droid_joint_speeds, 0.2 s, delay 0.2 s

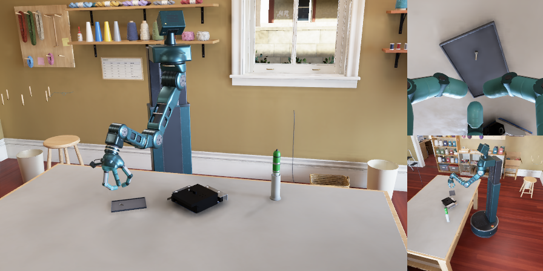R joints 42 38 84 -1 -86 -163, 493 -339 848, 8 17 -98, -56 82 10, 21, tips 0 -19 136, 16 9 137, -16 9 137. Torso joints 586. Base. Camera 2023 -388 1548, -92 26 -30, 28 96 -3

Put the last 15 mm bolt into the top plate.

[0.02, -0.09, -0.07, 0.01, 0.16, -0.01, 0.86, 0.000, 0.000, 0.000, 0.000, 0.000, 0.000, 0.000, 0.000, 0.000, 0.000, 0.000, 0.000, 0.00]
